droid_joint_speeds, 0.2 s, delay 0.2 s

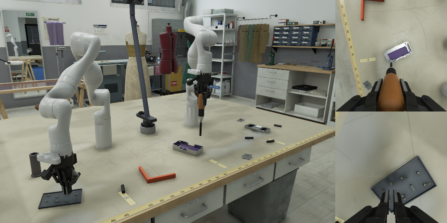R joints -29 47 15 86 -15 51 -8, 482 -653 57, -2 3 -100, -84 -54 0, 8. L joints 46 22 17 84 -9 75 -109, 437 62 286, -1 -4 -100, -99 14 0, 36. Camera 1424 -866 599, -78 56 -27, 58 81 0

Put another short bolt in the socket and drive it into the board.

[0.00, 0.04, 0.00, 0.01, -0.02, -0.05, -0.01, 0.89, 0.00, 0.00, 0.00, 0.00, 0.00, 0.00, 0.00, 0.76]
